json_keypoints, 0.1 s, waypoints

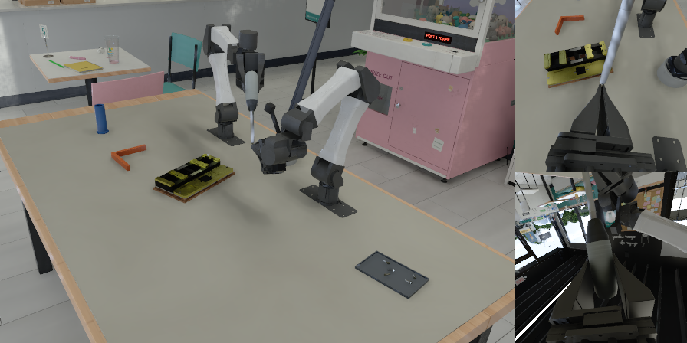R 190 60 307, 50 87 -3, -87 50 0, 37. L 232 144 164, 11 -85 -52, -97 1 -23, 2. Camera 965 1171 723, -52 -72 -45, -82 58 3
{"right": {"points": [129.6, -43.7, 310.9, 214.3, 46.0, 307.3, 164.8, 74.5, 307.3]}, "left": {"points": [218.5, 245.6, 226.3, 221.2, 144.1, 161.5, 242.4, 143.9, 166.4]}}

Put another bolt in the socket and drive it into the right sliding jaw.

{"right": {"points": [129.6, -43.7, 311.3, 209.7, 48.7, 307.2, 168.5, 72.2, 307.2]}, "left": {"points": [218.4, 244.5, 229.1, 221.0, 142.1, 165.9, 240.5, 141.9, 170.3]}}
